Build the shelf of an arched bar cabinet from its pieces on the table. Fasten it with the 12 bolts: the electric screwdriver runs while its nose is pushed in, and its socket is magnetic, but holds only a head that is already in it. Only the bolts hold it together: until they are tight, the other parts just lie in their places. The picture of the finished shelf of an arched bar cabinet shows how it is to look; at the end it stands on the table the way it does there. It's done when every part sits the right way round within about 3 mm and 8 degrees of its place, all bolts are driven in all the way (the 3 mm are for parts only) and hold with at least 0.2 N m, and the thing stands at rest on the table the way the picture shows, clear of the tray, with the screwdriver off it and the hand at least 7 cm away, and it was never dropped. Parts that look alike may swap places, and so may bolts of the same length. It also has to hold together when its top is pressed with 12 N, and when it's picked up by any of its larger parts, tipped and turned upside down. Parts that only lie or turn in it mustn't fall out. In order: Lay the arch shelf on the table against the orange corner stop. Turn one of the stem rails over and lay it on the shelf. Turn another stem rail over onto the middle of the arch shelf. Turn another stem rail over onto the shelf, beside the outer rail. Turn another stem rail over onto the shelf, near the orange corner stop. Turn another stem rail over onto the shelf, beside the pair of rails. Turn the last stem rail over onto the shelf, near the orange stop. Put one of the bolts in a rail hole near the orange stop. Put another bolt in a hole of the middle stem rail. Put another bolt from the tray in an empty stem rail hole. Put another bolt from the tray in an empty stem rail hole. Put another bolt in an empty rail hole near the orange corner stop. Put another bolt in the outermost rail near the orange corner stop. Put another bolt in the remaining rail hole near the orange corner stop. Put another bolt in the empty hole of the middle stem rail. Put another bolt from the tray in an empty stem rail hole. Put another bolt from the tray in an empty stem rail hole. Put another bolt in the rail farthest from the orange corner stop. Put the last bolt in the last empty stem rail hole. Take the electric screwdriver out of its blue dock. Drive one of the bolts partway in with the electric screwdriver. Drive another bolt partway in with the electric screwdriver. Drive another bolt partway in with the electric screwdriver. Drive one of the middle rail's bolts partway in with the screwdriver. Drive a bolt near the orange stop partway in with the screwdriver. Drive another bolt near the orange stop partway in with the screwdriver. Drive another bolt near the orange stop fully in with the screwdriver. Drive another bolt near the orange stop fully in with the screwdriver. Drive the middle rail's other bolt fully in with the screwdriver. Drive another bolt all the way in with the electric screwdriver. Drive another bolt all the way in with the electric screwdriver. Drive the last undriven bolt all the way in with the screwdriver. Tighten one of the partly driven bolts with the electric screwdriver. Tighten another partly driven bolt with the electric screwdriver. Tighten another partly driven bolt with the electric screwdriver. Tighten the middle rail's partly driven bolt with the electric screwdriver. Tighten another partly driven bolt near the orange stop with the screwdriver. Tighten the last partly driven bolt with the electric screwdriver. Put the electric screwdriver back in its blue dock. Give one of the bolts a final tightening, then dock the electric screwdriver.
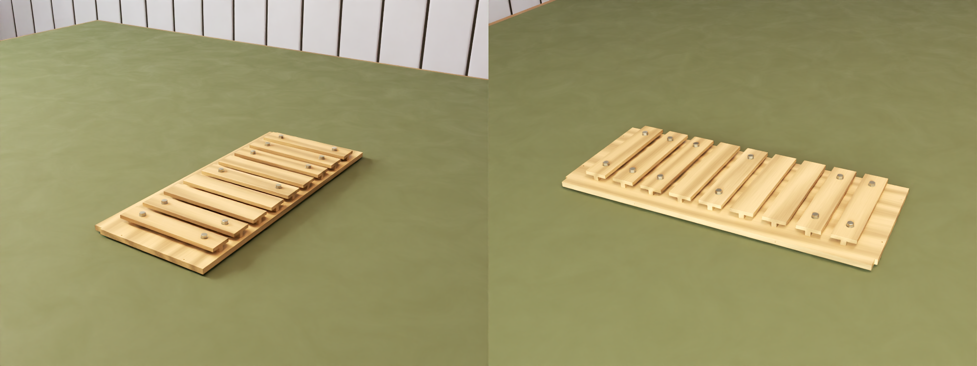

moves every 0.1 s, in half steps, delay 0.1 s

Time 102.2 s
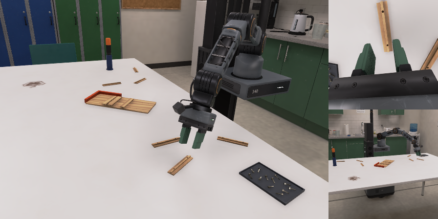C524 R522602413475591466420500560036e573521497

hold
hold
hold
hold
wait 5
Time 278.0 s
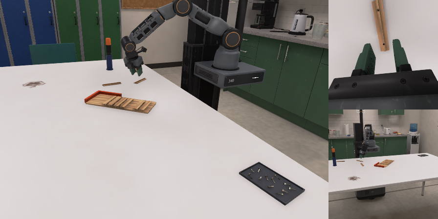C524 R462603607519591537589500454036e522507595

R501500498
hold
hold
hold
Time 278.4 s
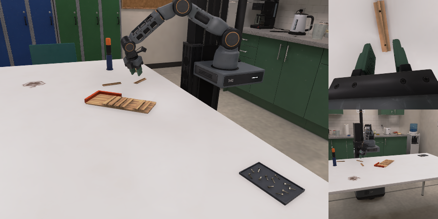C524 R462603607519591537589500454036e522507595

hold
hold
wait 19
R500516500
R499534502
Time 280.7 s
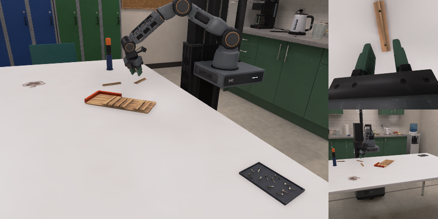C524 R462603607519591537589500454036e521508595

R499530502
hold
hold
hold
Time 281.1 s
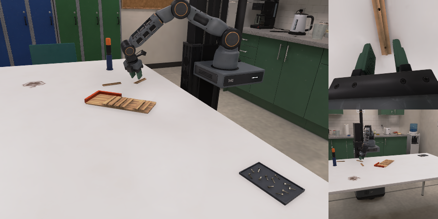C524 R462608607519591537589500454036e520511595

hold
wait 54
R500504500
R500510500
R502518501
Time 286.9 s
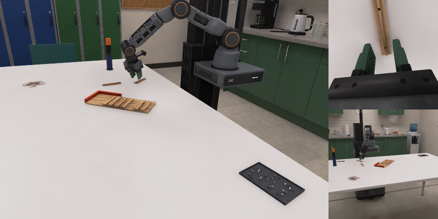C524 R462609607519591537589500454036e520511595

R505526503
R503526503
R502520501
R500512500
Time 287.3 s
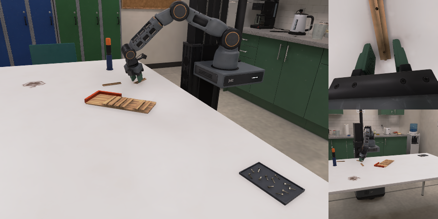C524 R463614608519591537589500454036e518514595

R500506500
R500502500
R502500499500500500484
hold
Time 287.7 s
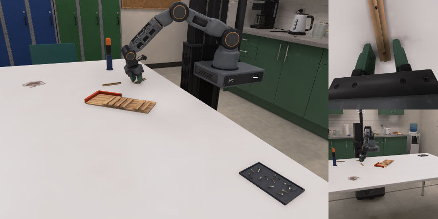C524 R463615608519591537589500454036e518514595

R500500500
hold
hold
hold
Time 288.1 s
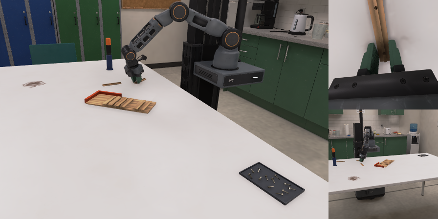C524 R463615608519591537589500454022e518514595

hold
R500500500500500500497
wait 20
R500494500
R500484500
R500476500
R500474500
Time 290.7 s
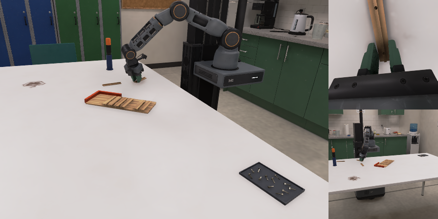C524 R463612608519591537589500454022e519512595

R504478493496498499500
R510484484491494497500
R522482468482486495500
R533474452469478493500
